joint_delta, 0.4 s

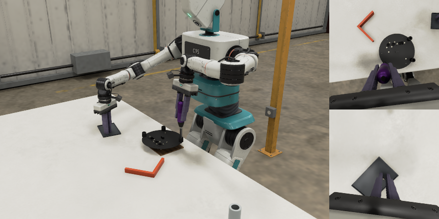R joints 57 28 -58 70 -122 94 -84, 552 -221 17, 0 -1 -100, 89 46 0, 12. L joints 97 39 -95 138 -97 88 -78, 322 123 165, 17 1 -99, 5 -100 0, 33. Torso joints 348. Base. Camera 1081 1237 751, -48 -79 -38, -85 52 -2

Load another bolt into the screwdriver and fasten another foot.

R501498501494502499496488 L496498495499493499501490 B500500500
